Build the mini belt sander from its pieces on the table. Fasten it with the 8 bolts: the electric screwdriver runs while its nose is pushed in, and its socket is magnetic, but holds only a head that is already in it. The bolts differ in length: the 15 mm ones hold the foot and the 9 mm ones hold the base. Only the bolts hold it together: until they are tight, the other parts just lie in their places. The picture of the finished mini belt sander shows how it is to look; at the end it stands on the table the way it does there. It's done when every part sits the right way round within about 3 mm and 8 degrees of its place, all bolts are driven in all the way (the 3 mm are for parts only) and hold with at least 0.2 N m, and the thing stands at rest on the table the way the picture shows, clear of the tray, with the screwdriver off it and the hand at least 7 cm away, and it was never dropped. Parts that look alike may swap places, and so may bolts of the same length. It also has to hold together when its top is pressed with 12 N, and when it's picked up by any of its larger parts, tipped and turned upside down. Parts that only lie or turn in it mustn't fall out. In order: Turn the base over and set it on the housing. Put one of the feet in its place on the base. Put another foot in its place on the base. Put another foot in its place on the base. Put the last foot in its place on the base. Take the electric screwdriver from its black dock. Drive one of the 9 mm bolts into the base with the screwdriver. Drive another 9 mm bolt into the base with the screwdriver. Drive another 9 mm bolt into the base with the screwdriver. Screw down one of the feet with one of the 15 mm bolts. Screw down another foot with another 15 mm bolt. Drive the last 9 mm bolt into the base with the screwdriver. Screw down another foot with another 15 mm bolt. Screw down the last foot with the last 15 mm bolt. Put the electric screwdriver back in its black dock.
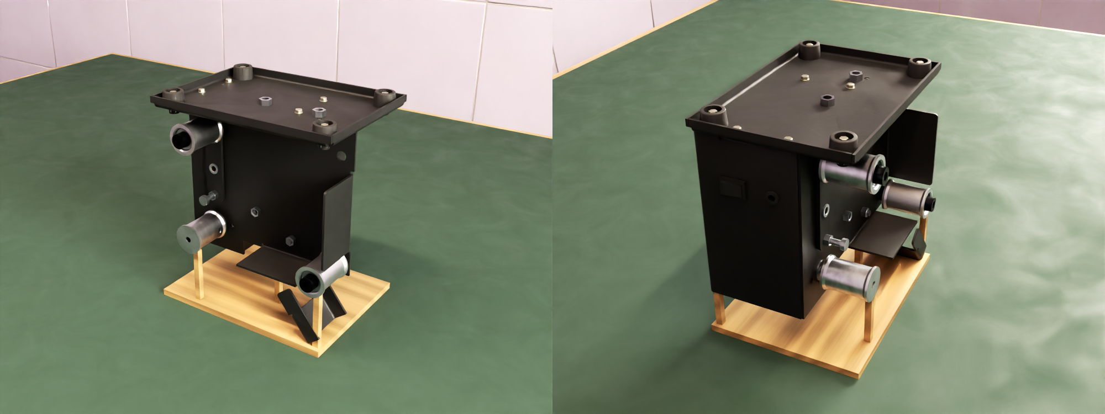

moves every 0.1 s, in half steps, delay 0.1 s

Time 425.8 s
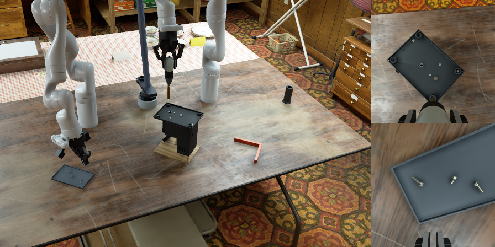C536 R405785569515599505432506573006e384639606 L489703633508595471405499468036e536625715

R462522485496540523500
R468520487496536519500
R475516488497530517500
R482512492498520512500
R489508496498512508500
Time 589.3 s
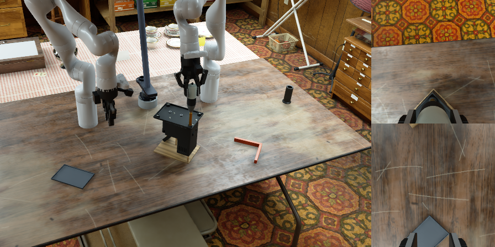C536 R434734574501600500540499408034e372634619 L512711594509595471406499467036e533631691

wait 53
L500508500
L500506500
L500500500
L502494501
L504486500
L509478500
L525468500500496500500
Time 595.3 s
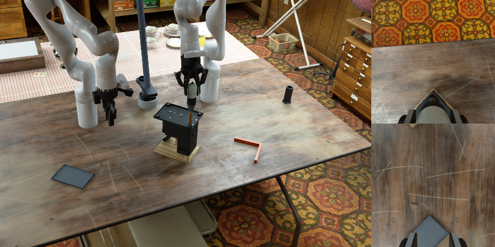C536 R434734574501600500540499408034e372634619 L513710594509595471405499467036e534631692

L546460503501490498500
L575474506501484498500
L590494512500482500500
L606498512498478499500
L608502516500478500500
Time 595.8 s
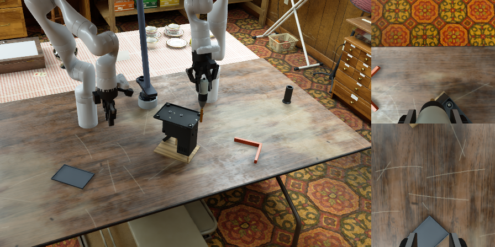C536 R434734574501600500540499408034e372634619 L529706596512595473410499457036e539629696

L607510517502478501500
L608506520500476500500e514494520
L607506526500476500500
L607506531501476498500
L607508534499474497500
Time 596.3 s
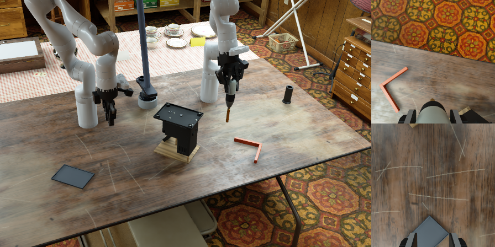C536 R434734574501600500540499408034e372634619 L557708601517596476421499439036e543628700

L604512536500474500500
L602510540500474500500
L602510544500474500500
L598512551500474500500
L596514554500472500500
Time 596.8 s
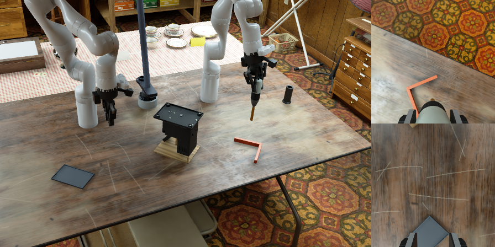C536 R434734574501600500540499408034e372634619 L585712611523596481437499422036e547627704

L592512557500472500500
L589514562501472498500
L585514569501472498500
L582514574500474500500
L578512581500474500500
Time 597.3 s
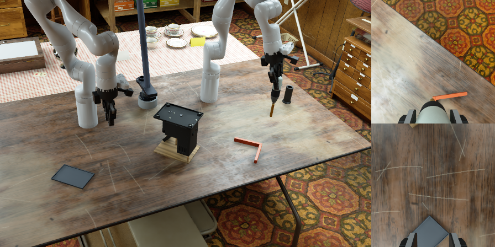C536 R434734574501600500540499408034e372634619 L608716627527595487458500409036e550626707

L576510585500472500500
L569510585500472500500
L568510591500472500500
L560512592498472499500
L554514591501472498500
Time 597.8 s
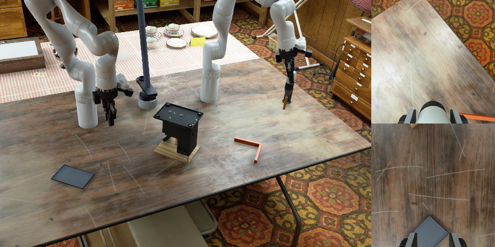C536 R434734574501600500540499408034e372634619 L627719650529595494482499402036e551625713

L549514592501474498500e498498508
L547510596500474500500
L544508601500474500500
L541508602500476500500
L537508604500476500500
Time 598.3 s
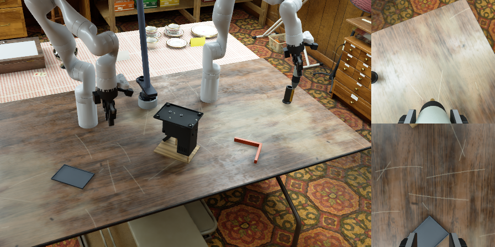C536 R434734574501600500540499408034e372634619 L640723675530595501506499400036e552625716

L533506608502474501500
L531506607501476498500
L526508607501476498500
L521512609500476500500
L518512609500478500500
